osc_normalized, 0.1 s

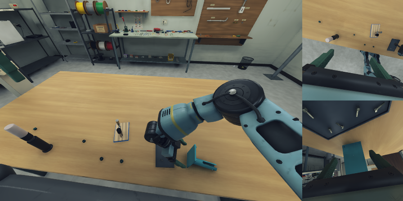R 368 -130 66, -13 -74 -66, 98 -18 0, 98. L 374 455 462, 0 0 -100, 0 -100 0, 110. Base. Camera 173 9 604, 72 8 -69, 11 -99 0

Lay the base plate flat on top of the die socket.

[-0.002, -0.031, -0.029, 0.000, 0.000, 0.000, -0.78, 0.000, 0.000, 0.000, 0.000, 0.000, 0.000, -1.00, 0.000, 0.000, 0.000]
